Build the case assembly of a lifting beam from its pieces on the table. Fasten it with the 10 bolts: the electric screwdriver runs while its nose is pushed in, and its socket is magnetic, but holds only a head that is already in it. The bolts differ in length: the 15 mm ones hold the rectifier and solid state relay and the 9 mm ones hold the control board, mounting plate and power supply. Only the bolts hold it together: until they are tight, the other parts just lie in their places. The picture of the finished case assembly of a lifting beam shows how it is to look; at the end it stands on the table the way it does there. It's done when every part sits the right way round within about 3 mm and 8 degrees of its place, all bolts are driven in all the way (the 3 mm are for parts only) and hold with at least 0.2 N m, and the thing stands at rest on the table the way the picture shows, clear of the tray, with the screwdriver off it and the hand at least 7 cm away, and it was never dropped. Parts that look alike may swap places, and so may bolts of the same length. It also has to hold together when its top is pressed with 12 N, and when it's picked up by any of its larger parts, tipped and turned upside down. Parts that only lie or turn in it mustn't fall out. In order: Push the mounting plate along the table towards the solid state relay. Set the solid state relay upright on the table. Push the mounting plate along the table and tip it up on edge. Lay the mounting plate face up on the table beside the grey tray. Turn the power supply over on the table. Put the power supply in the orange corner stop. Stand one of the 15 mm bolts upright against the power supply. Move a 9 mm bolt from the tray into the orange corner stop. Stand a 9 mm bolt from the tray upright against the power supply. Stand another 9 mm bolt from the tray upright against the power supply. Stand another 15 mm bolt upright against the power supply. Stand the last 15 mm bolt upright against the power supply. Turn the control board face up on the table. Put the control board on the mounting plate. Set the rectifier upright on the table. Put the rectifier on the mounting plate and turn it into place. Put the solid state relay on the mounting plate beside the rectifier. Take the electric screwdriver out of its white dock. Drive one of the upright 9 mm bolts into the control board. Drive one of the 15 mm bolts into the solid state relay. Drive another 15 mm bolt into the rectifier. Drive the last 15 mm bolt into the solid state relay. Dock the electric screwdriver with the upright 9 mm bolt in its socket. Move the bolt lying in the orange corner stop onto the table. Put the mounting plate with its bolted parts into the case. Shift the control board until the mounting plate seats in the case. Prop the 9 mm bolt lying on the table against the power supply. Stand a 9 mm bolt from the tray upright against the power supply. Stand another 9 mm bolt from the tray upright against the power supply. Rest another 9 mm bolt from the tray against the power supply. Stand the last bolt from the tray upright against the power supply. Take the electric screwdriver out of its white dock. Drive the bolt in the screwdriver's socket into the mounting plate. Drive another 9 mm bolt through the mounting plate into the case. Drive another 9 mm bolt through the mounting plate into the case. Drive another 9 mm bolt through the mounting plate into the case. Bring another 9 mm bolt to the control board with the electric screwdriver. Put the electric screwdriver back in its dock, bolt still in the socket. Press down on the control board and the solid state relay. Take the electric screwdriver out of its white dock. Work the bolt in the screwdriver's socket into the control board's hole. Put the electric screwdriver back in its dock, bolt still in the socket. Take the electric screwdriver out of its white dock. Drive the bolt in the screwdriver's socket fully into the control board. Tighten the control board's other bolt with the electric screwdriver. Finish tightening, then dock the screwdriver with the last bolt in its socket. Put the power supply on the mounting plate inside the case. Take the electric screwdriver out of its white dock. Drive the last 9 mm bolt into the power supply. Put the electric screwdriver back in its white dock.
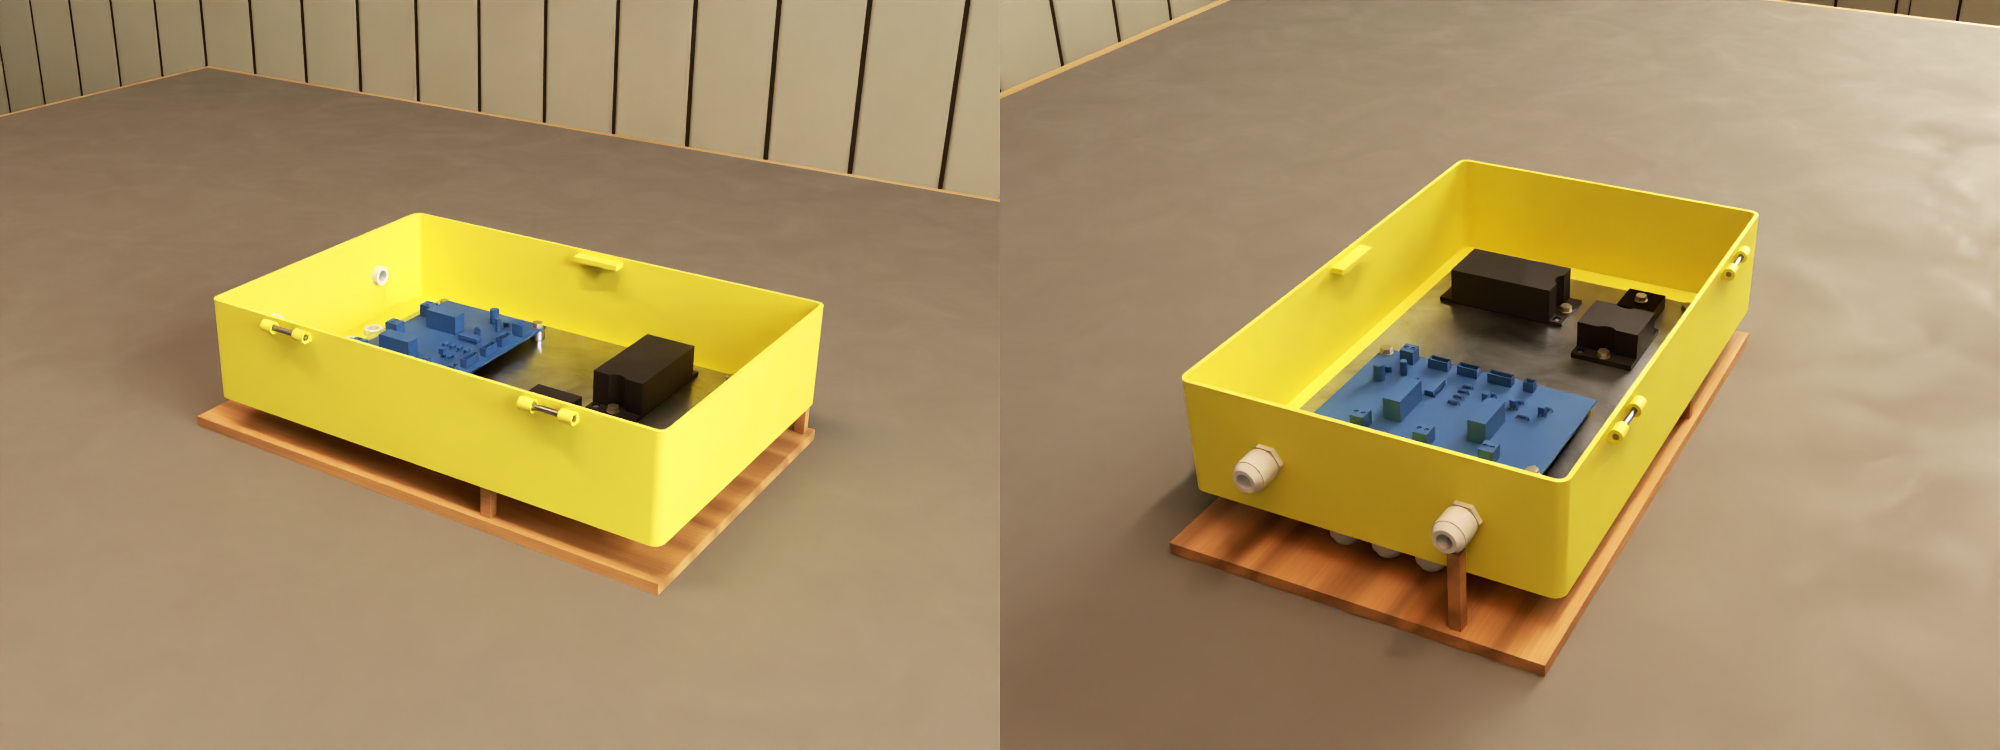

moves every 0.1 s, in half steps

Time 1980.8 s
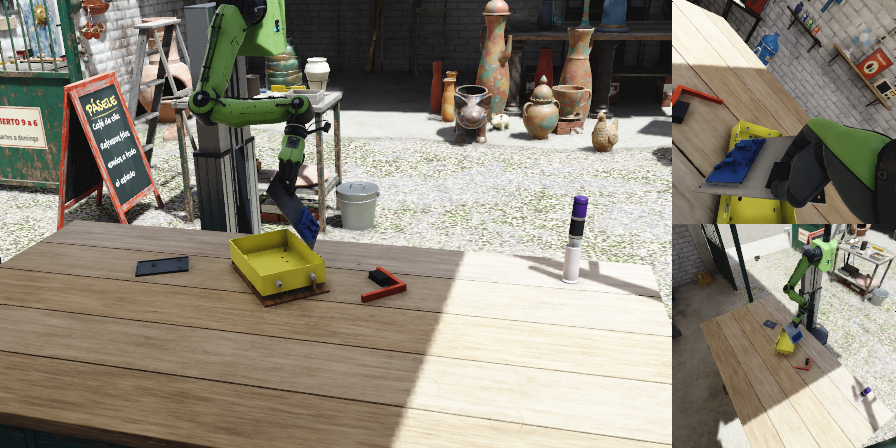C521 R466646703482598498489496401014t516527623i515567626m507545563r490543556e404598750

R500494467495526494500
R499488470495526494500
R499486470495526494500
R497488470495526494500
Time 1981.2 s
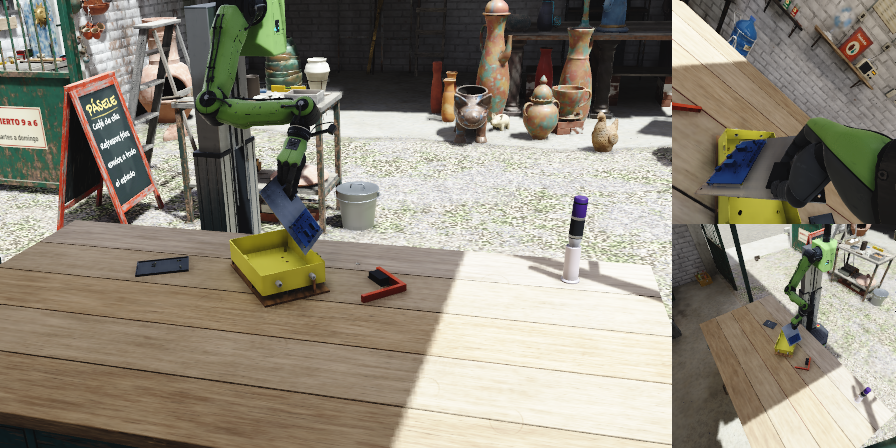C521 R466646696486599498470494405014t516527623i515567626m507545563r490543556e410597748

R496490473495526494500
R497490475495526494500
R497490475495526494500
R496492478495524494500
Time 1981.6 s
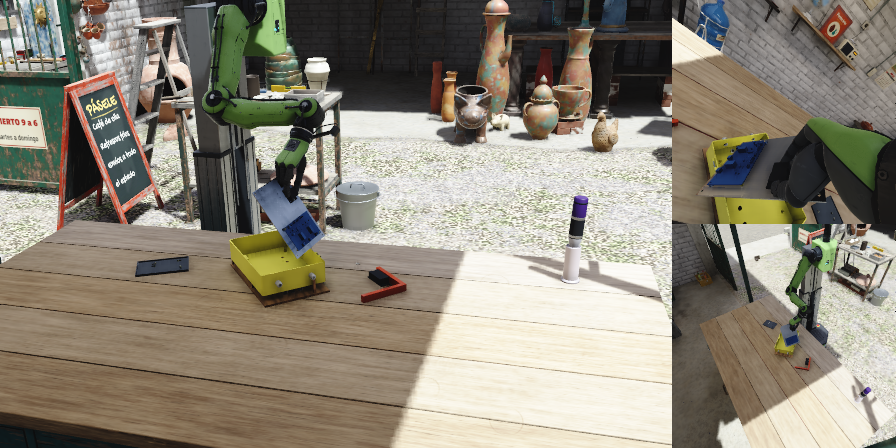C521 R467645691490599498452493412014t516527623i515567626m507545563r490543556e415597746

R497492479495524494500
R496492482493526494500
R496490482492526493500
R495492485493524494500
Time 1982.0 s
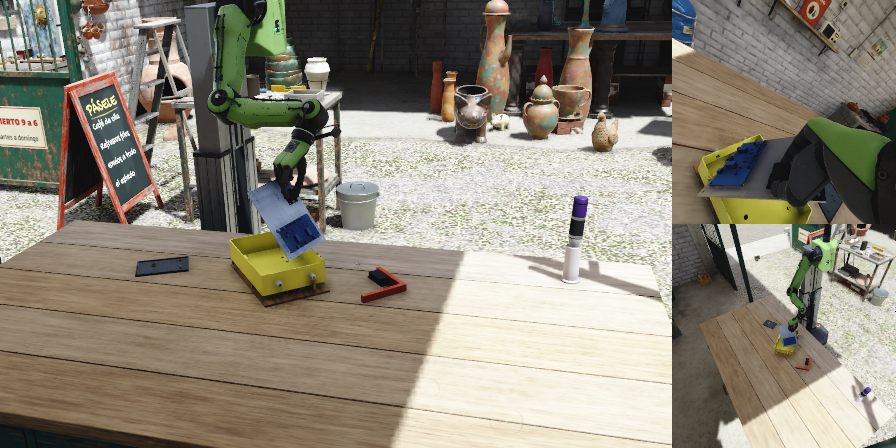C521 R467645687495600496437493423014t516527623i515567626m507545563r490543556e419596745

R495494485496522497500
R495496485504520503500
R497496484511516508500
R498496486516512510500
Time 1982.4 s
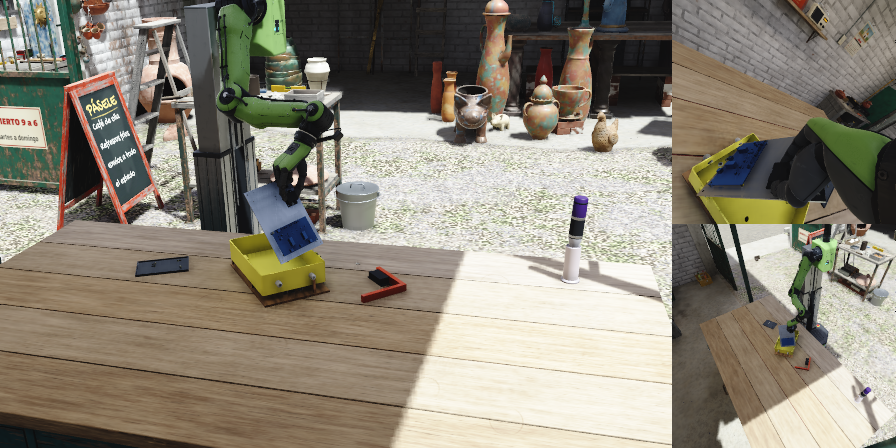C521 R467645683492600502427496432014t516527623i515567626m507545563r490543556e426595743

R499496489519510511500
R500494496520510510500
R500492500517510508500
R499494503512512506500
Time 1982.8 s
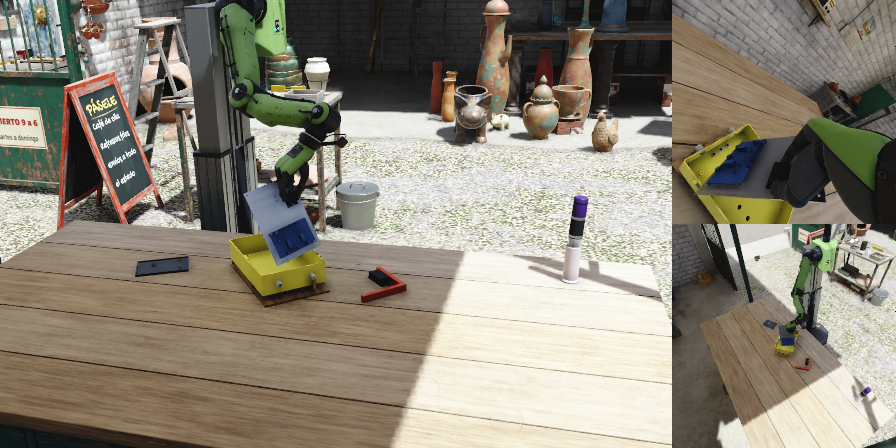C521 R467645682487598517422501437014t516527623i515567626m507545563r490543556e436591741

R498496501503516501500
R497498499493520499500
R496500497488522499500
R496502497490520498500
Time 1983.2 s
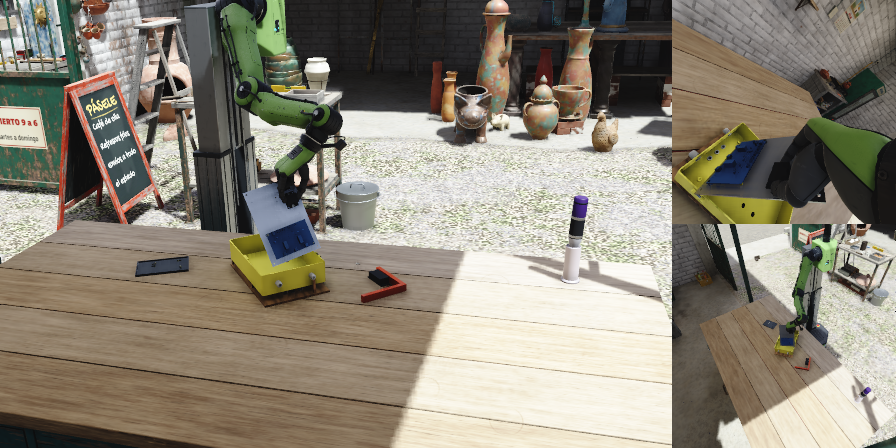C521 R467646682491598516414500449014t516527623i515567626m507545563r490543556e440589740

R497504499493516499500
R498506501493510499500
R497508504493506499500
R497508504
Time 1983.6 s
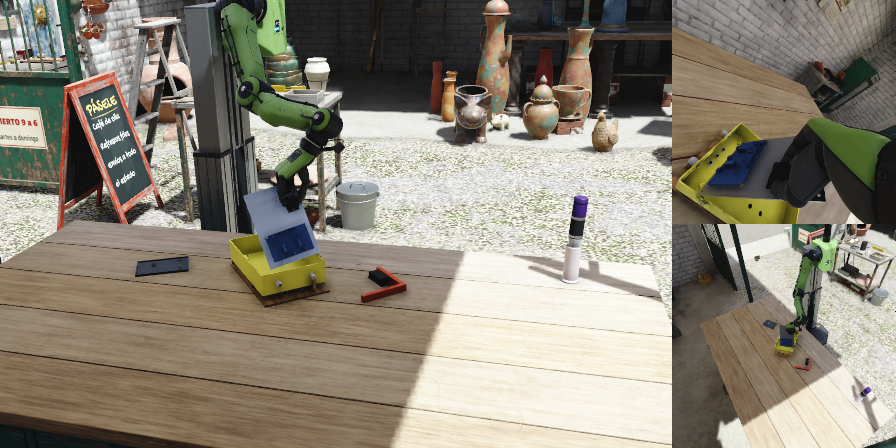C521 R467649681494599512411500455014t516527623i515567626m507545563r490543556e441589740

R497504504496502500500t505536485
hold
hold
hold
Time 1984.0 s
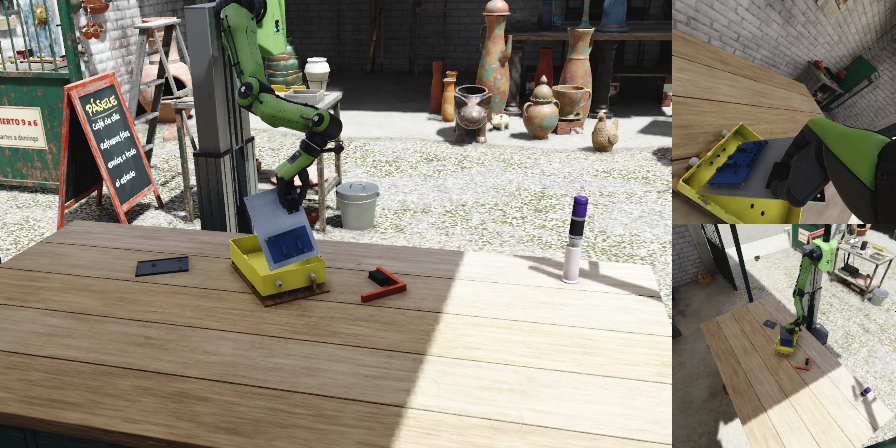C521 R467650681494599511411500455014t516527623i515567626m507545563r490543556e441590741

hold
hold
hold
hold
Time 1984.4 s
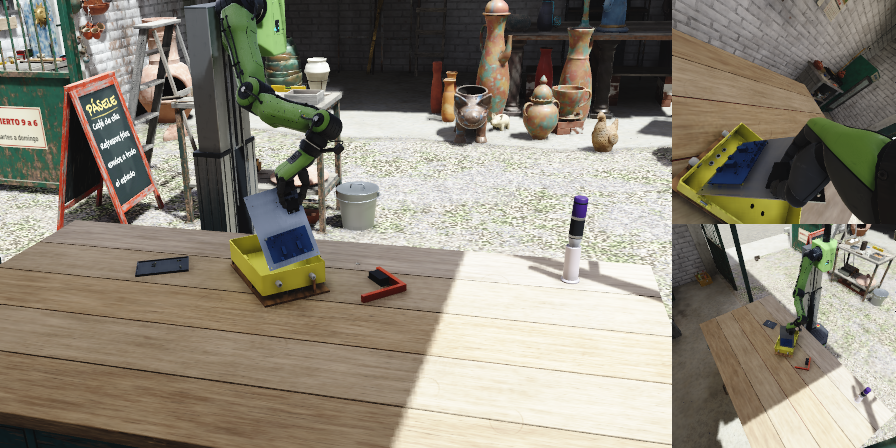C521 R467649681494599511411500455014t516527623i515567626m507545563r490543556e441590741

hold
hold
hold
hold
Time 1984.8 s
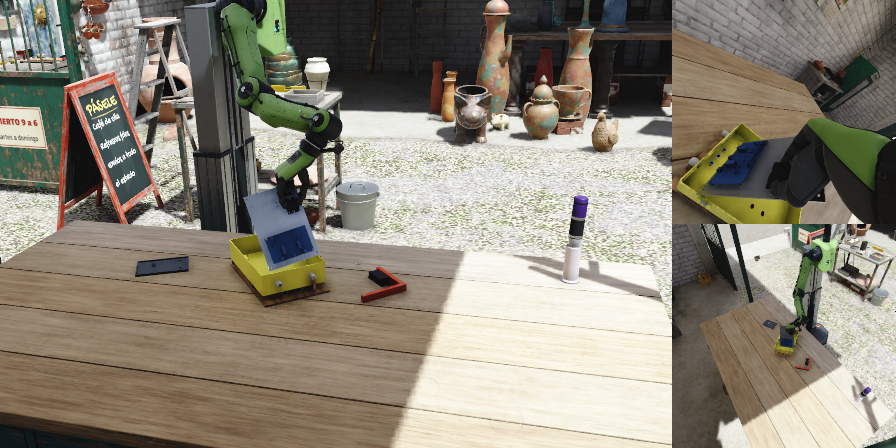C521 R467649681494599511411500455014t516527623i515567626m507545563r490543556e441590741

hold
Rt504536485
hold
hold
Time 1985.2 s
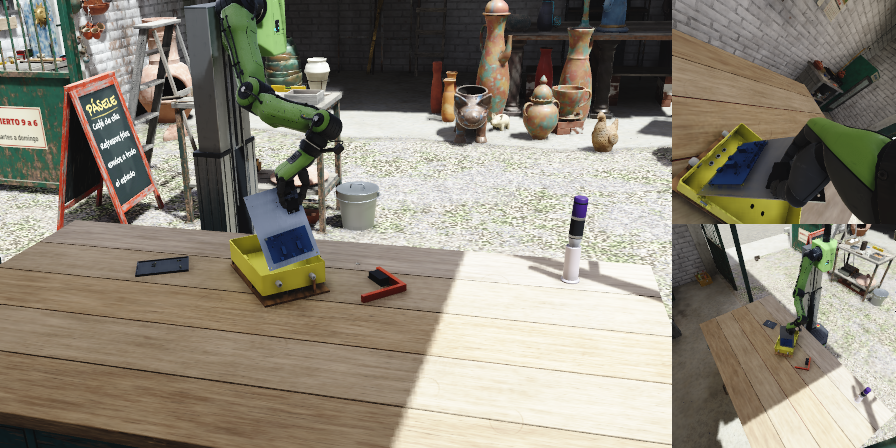C521 R467649681494599511411500455014t516527623i515567626m507545563r490543556e441590741

hold
hold
hold
hold
